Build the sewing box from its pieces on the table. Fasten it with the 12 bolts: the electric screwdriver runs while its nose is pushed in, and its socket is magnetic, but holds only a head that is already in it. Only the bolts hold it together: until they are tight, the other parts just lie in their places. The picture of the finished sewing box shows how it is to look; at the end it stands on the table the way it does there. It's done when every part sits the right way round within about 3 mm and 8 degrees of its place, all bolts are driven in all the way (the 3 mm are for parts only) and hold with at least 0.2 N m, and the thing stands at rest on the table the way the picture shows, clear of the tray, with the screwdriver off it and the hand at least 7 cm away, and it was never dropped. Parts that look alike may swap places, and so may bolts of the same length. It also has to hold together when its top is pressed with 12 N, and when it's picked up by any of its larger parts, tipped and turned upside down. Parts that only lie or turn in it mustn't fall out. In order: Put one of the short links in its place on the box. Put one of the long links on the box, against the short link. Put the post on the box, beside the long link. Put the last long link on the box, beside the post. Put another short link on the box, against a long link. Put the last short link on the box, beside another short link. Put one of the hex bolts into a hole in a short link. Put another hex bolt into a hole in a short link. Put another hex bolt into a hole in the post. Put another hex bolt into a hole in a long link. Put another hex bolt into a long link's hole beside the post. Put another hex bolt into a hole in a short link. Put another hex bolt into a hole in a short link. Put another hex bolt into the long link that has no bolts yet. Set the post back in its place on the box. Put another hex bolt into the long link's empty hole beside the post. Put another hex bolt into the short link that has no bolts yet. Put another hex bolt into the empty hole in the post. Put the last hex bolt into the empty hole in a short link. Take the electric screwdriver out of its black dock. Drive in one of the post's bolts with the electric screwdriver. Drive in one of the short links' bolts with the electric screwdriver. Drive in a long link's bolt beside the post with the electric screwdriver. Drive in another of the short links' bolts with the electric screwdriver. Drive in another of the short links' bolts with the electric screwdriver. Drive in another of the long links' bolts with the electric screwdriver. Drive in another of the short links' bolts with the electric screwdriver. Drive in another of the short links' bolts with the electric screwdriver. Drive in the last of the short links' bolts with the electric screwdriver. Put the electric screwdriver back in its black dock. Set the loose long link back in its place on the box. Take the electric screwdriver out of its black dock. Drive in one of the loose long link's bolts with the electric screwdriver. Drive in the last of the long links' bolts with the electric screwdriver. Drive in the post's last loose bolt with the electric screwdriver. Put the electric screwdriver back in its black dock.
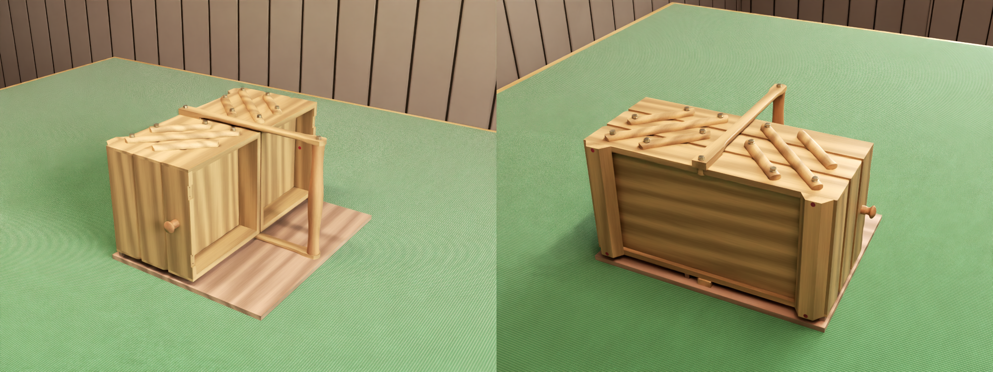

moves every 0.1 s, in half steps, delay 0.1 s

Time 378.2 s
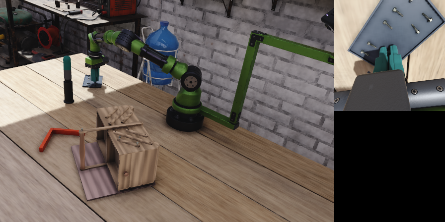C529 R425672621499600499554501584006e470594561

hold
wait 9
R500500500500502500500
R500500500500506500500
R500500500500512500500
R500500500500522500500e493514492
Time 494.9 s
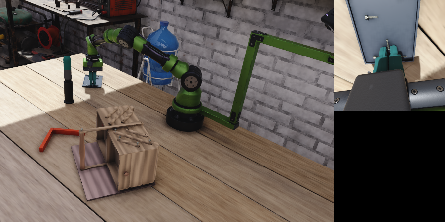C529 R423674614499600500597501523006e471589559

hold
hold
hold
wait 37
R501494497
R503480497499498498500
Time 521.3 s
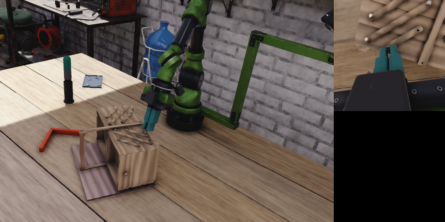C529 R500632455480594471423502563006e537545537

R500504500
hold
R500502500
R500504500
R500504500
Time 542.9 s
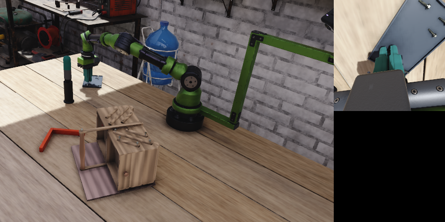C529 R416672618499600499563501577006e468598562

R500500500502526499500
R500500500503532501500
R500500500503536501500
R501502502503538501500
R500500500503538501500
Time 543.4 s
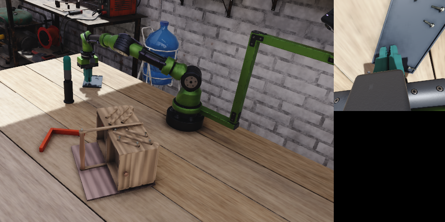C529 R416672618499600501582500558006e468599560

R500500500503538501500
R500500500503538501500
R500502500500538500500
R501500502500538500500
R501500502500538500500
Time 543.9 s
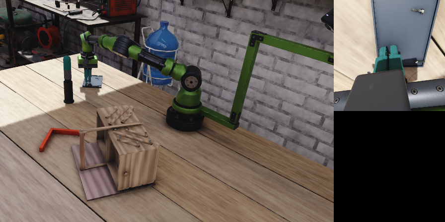C529 R416672618499600503597500525006e467600558

R500500500502536499500
R500500500500536500500
R499500498500538500500
R500500500500538500500
R500500500500538500500e495516497
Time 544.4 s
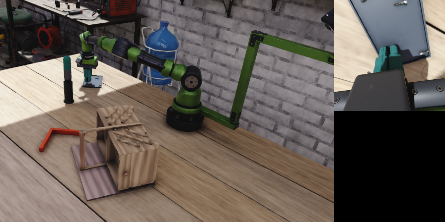C529 R416672618501600503600500491006e466603558

R500500500498538501500
R499502498498538501500
R500500500501538502500
R500500500501538502500
R500500500498536501500
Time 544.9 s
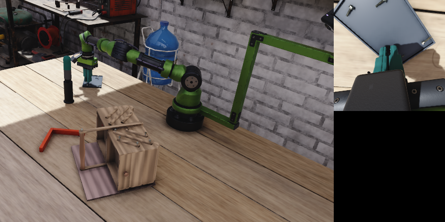C529 R416672618501600503590500456006e465606558

R500500500498536501500
R500500500498538501500
R499500498500538500500
R500502500501538502500
R500502500499538503500
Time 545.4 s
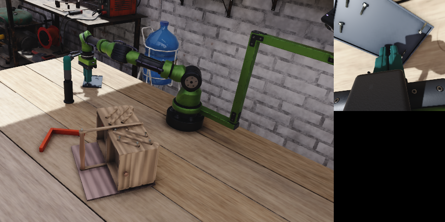C529 R416672618501600501570500428006e465607558

R500502500499538503500
R498502501500538500500
R497502499500536500500e497516497
R500504500501530502500
R500506500499524503500
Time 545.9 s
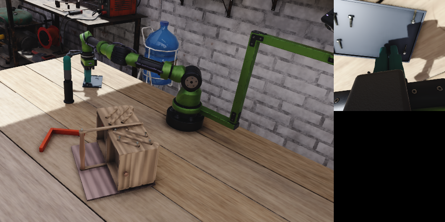C529 R416672618500600500541500409006e465610558

R500506500500518500500
R500506500500512500500
R500510500
R503512501500502500500
hold
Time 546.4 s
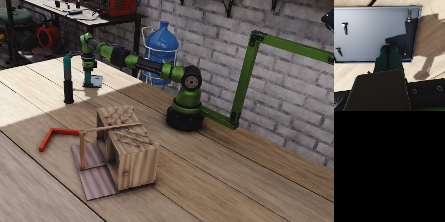C529 R416675618499600500530500405006e464611557

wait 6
R500504500500500500514
R500502500500500500506
hold
hold
R500500500
hold
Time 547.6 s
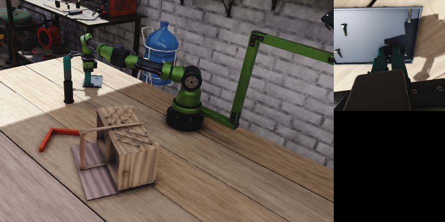C529 R416675618499600500529500404012e464612557

hold
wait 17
R500498500
R502490499499500503500
R502480499498500507517
R500480500495500516500
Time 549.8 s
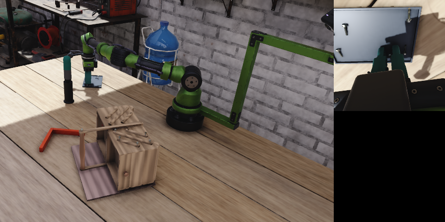C529 R416673618498600500529500404012e464611557

R500486500491500526500
R500492500489500533500
R500494500490500535500
R502494499490500535500
R502492499490500535500e507478502
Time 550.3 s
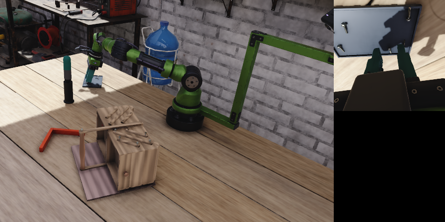C529 R416670618472596492529500404029e466603554

R503492501488500535500
R503494501488500535500
R501494502490500535500
R500494500489500533500
R503494501487500533500
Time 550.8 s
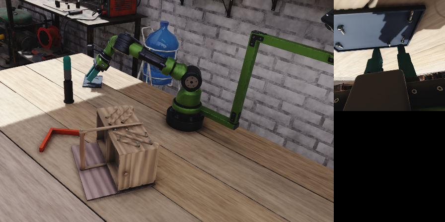C529 R416668618443580483529500404029e468597556

R504492501488500535500e505502528
R505492503490500535500e498516521
R505494503491500532500e496524520
R504494501492500528500e497524516
R504496501492500521500e495526510
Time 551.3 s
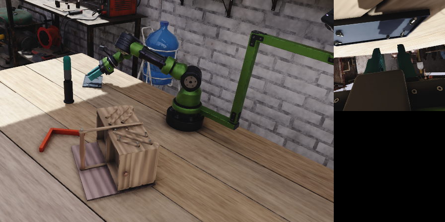C529 R418666619422557476529500404029e469598563

R502496499494498514500e495524506
R502498499497500509500
hold
hold
hold
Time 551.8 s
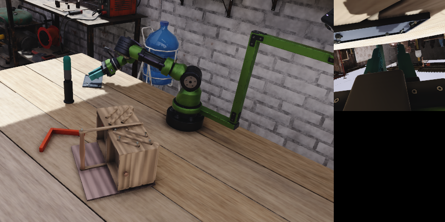C529 R418666619416548474529499404029e468602564

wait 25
R498500501500498500483e498508501
R494506500500496500500
R488514495500494500500e494526502
R486518494501492502500e492534500
R486518496500494500500
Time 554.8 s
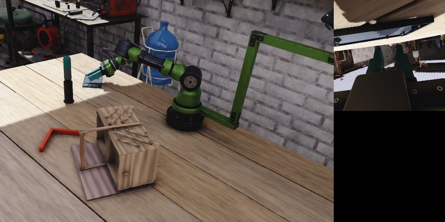C529 R417667618417548471532499405017e467605565

R489514497500496500500e496528499
R491510499
R495510497e496526493
R495508497
R495510497e496520495
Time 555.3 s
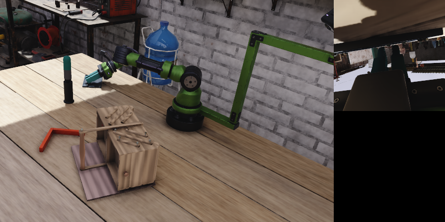C529 R414671617418548469535499406012e466612564

R496508499
hold
hold
R500504500500500500488
hold
hold
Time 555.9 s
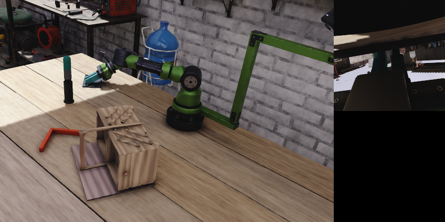C529 R413672617418548469535500406012e465615563

hold
hold
hold
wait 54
R502496499
R502480499
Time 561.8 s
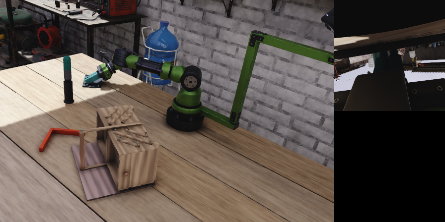C529 R413672617418548469535500406006e465615563

R505462484499496498500
R512454452500486494500
R520452424499478490500
R524456409500472487500e505444450
R527460404500468487500
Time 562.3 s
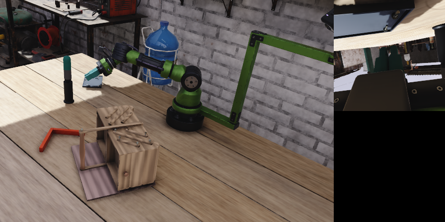C529 R416663608423551463543498410006e465605557

R528460403501464489500
R530458407501462491500
R529458411503462491500
R530460413504462492500
R530464415505460494500e529448466
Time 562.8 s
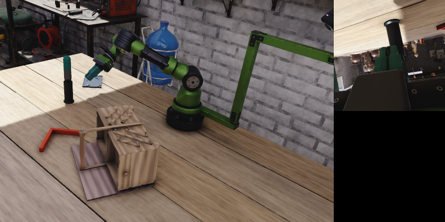C529 R423652584442559443568495426006e470589546

R529466420505460496500
R529468426506462498500
R530468430504462499500
R530468434504462499500
R528468437506462500500
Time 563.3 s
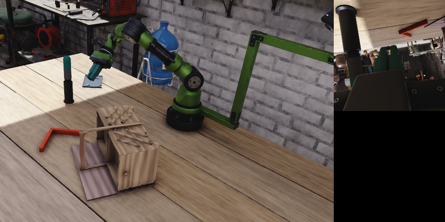C529 R431643563466563430588496453006e479575537

R527470439507462502500
R528470441506462505500
R528472443506462506500e535472477
R529474445506464506500
R529472445506464506500
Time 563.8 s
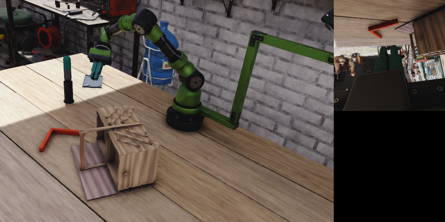C529 R439635547489567427599501486006e488566532

R527472446506464506500
R526472448507464508500
R524474451507466510500
R524476451507466510500
R525476452505466511500
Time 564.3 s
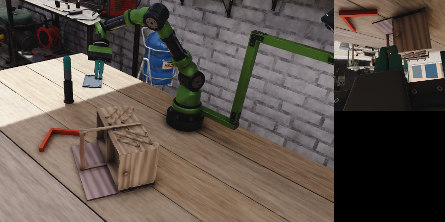C529 R446628532507572431598508519006e499559527

R525476452505464511500
R526476454506464513500
R526478456508466512500
R525480461508468512500e537486493
R524480461509468514500
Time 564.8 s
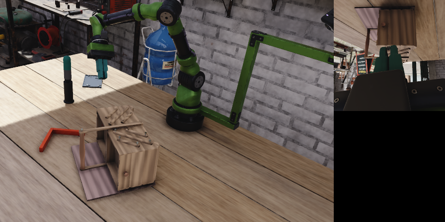C529 R453621520520578441585516550006e510553526

R522482464509468514500
R520484464509468514500
R520486462507466515500
R519486461507466517500
R521488460505468517500
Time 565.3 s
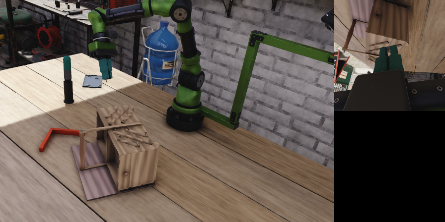C529 R459617510525585454563521574006e520550526

R522490462505468517500
R520494462505468515500
R518494463503468516500
R518496463503468518500
R521498460502468518500
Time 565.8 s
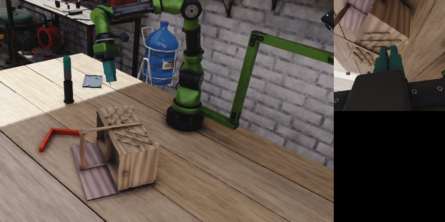C529 R465614500523591466535525590006e527547529

R521500460502468518500
R519502461502468518500
R519504461500468519500
R522506462500468519500
R522510464500470519500
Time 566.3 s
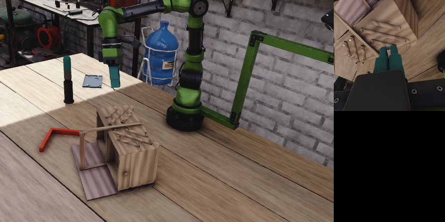C529 R470615489516595473501527596006e532546533

R522512462498470520500
R522512462498470521500
R522514462498468521500
R522516462500470521500
R521516460500470521500
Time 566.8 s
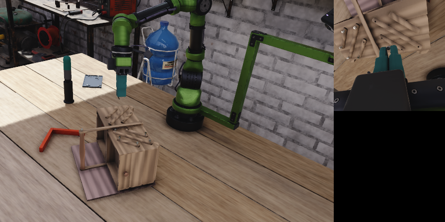C529 R476618479505597475469525592006e535545537

R522516462498470521500
R522518464498470521500
R522518464499470523500
R522516462499472523500
R518516465498472521500
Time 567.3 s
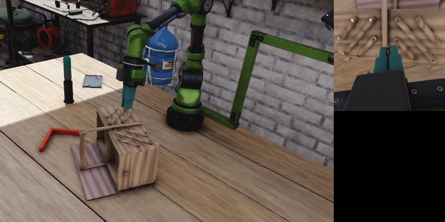C529 R482623469492596475441516579006e536544539

R516516466500474519500
R514516471499480517500
R512522477498486513500
R508528485498490507500
R502528493
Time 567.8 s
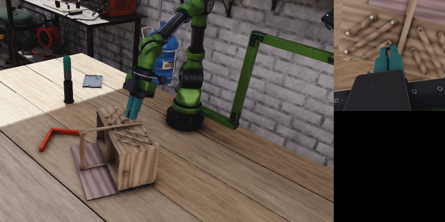C529 R486628461482594471424505565006e537545537

R500522500
hold
R500502500501500502500
hold
hold
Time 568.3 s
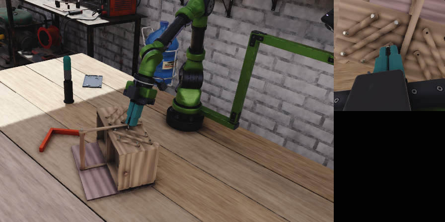C529 R486632460481594470422504563006e537545535

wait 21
R498502501
R499504503
R501506502
hold
R500504500
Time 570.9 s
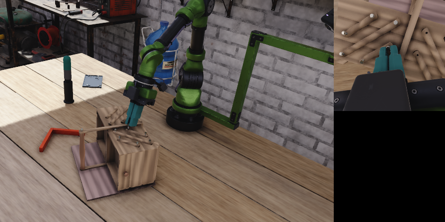C529 R486633460481593470422504563006e537545535

R500504500
hold
R502502499
hold
R500502500
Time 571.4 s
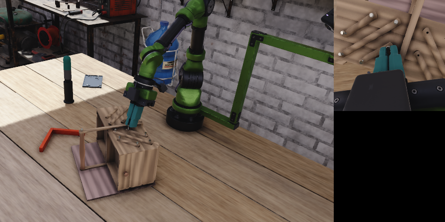C529 R486634460481594470422504563006e537545534

R500504500
hold
R499502498
R499502498
R500502500
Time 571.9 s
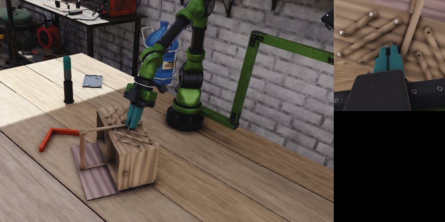C529 R487634460481594470422504563006e537545534

hold
hold
hold
hold
hold
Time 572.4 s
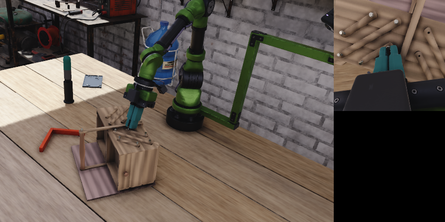C529 R487635460481593470422504563006e537545533

hold
R500500500500500500514
R500500500500500500508
hold
hold
